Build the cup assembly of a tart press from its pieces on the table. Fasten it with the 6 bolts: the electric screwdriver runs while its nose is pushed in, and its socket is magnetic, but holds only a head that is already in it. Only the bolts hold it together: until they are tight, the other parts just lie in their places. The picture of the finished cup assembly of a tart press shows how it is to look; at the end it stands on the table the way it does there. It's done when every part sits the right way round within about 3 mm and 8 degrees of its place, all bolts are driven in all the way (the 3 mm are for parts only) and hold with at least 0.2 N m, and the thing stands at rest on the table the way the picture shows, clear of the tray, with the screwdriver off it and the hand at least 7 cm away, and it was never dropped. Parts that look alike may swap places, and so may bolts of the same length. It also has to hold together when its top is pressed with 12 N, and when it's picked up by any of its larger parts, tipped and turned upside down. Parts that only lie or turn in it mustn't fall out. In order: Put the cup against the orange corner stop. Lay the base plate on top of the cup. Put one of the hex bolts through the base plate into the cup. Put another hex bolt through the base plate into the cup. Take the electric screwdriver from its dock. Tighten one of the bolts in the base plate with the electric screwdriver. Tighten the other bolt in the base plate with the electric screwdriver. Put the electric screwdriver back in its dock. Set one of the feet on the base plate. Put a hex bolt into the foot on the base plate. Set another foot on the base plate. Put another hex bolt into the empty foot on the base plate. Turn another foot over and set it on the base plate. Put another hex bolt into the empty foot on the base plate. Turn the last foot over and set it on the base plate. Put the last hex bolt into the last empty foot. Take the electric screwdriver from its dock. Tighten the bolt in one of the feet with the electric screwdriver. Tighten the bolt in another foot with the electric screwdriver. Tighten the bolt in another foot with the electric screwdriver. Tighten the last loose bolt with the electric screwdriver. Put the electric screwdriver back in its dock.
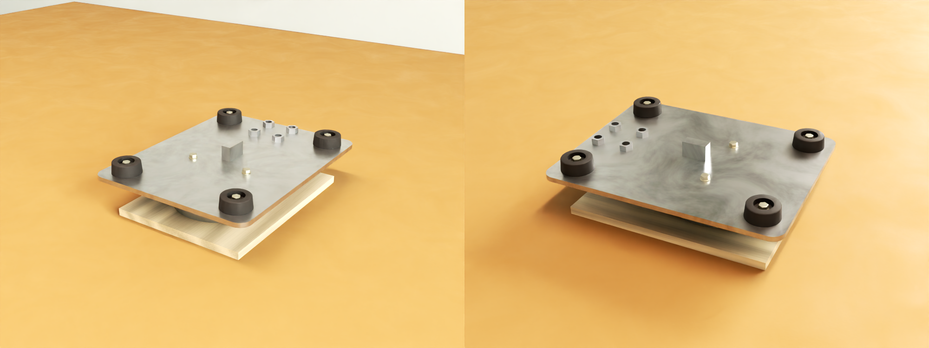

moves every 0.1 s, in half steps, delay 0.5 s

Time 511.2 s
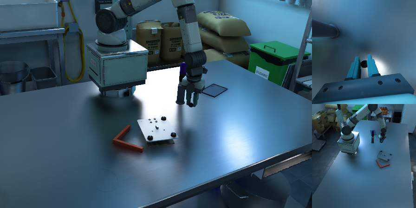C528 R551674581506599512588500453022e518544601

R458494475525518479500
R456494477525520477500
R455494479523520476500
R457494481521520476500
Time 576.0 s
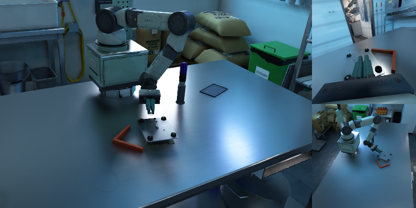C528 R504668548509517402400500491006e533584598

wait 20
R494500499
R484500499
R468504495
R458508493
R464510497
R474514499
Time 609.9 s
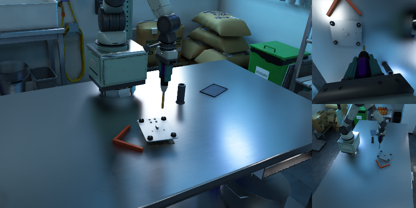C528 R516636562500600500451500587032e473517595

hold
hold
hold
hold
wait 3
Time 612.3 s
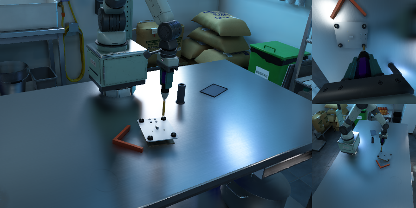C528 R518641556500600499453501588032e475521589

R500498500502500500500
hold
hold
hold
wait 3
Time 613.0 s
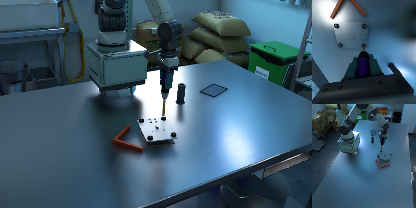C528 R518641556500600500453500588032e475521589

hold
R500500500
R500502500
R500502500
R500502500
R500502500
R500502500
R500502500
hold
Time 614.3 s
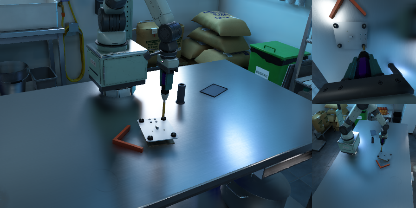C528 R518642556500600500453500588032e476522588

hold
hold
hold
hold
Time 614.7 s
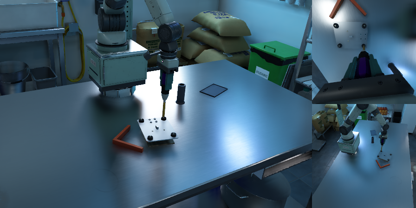C528 R518642556500600500453500588032e476522589

hold
hold
hold
hold
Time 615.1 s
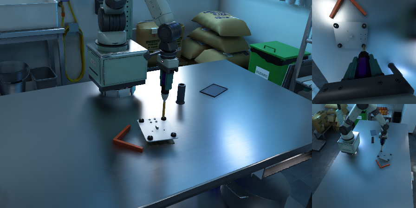C528 R518642556500600500453500588032e476522589

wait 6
R498500502
hold
R498502498
R501500494
R501500494
R503500496
R505500497
R504500499
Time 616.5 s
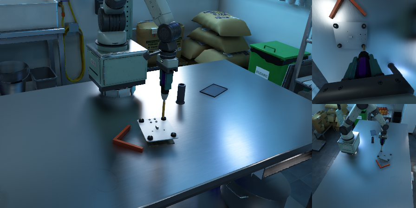C528 R518642556500600500453500588032e476522589

R504500501
R504502503
R504500503
R501500504
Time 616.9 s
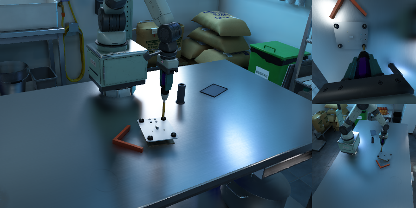C528 R518642555500600500453500588032e476522588

R501500504
R499500506
R497500504
R495500503
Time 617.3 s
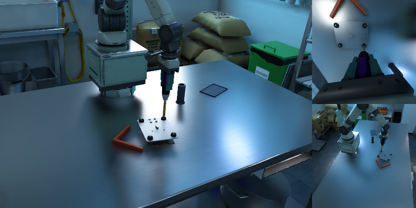C528 R519642555500600500453500588032e476522588

R494500501
R496502499
R501500496
R503498496
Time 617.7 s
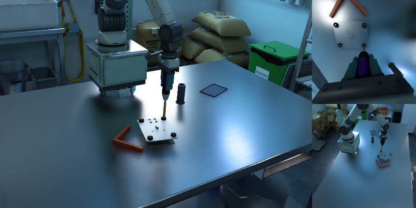C528 R519642556500600499453501588032e477522589

R505498497
R505500497
R502502500
R499502504
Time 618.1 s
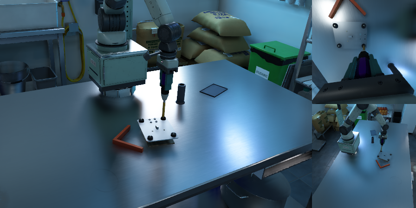C528 R518643556501600500453500588032e476522588

R497502504
R496502501
R496502499
R498500498
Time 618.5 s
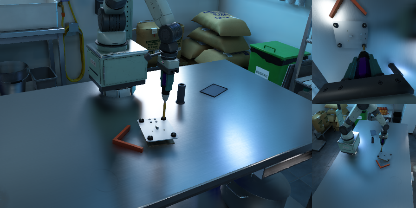C528 R519643555500600500453500588032e476523588

R501500496
R502500498
hold
R500500502
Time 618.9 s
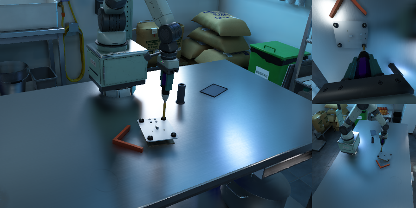C528 R519643556501600500453501588032e476522588

hold
hold
hold
hold
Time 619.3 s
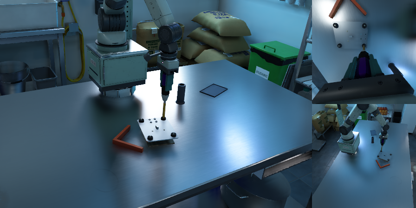C528 R519643555500600500453500588032e476523588

hold
R500502500
hold
hold
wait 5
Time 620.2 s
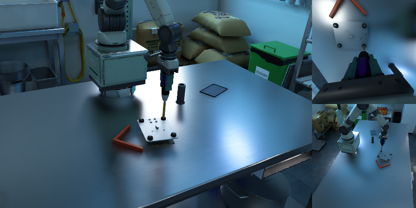C528 R519643556500600500453500588032e476522588

hold
hold
R500504500
hold
R500506500
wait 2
R500504500
R500506500
hold
R500506500
hold
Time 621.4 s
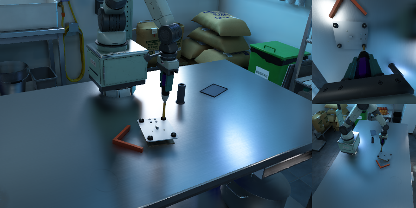C528 R519643556500600500453500588032e476523588

hold
R500506500
hold
hold
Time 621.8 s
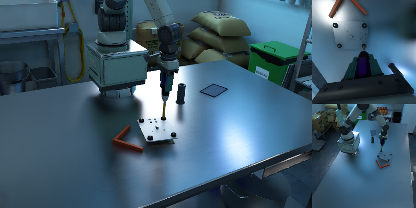C528 R519644556500600500453500588032e476523587

R500506500
hold
hold
hold
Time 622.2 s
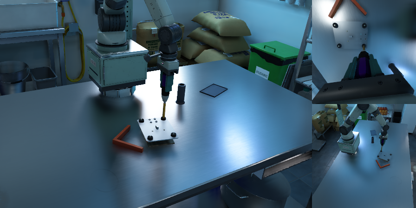C528 R519644556500600500453500588032e477523587

R500506500
hold
hold
hold
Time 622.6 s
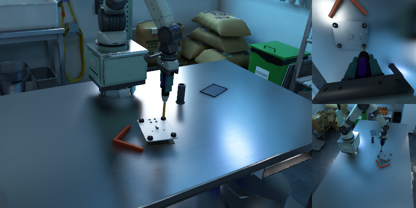C528 R519644555500600500453500588032e477523587

R500506500
hold
hold
R500506500
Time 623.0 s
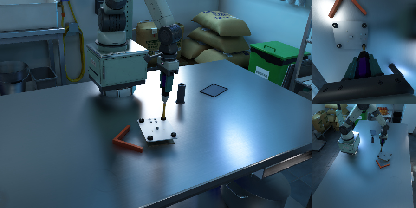C528 R519644555500600500453500588032e477523587

hold
hold
hold
hold
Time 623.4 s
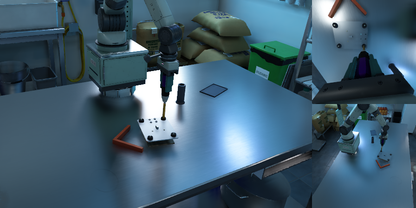C528 R519644555500600500453500588032e477523587

R500506502
hold
R500506500
hold
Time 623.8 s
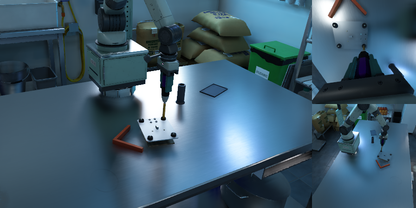C528 R519644555500600500453500588032e477523587

hold
hold
hold
hold
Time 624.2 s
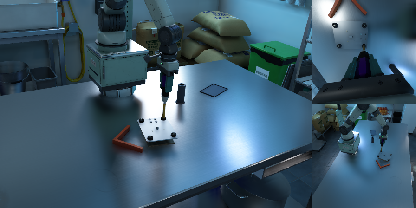C528 R519645556500600500453500588032e477523587

R500506500
hold
hold
hold
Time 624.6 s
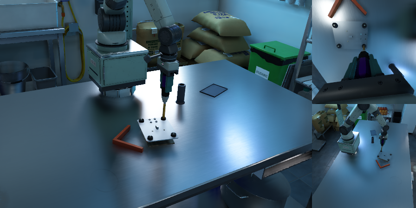C528 R519645556500600500453500588032e477523587

R500506500
hold
hold
hold
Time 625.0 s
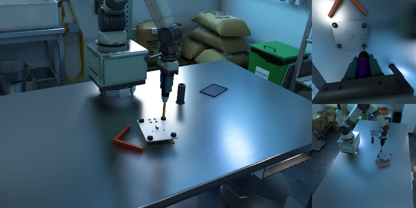C528 R519645555500600500453500588032e477523587

hold
R500506500
hold
hold
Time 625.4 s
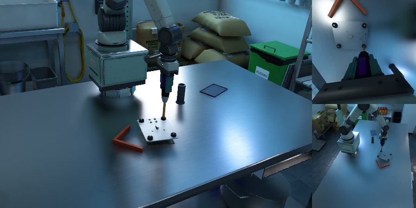C528 R519645555500600500453500588032e477524587

hold
hold
R500506500
hold
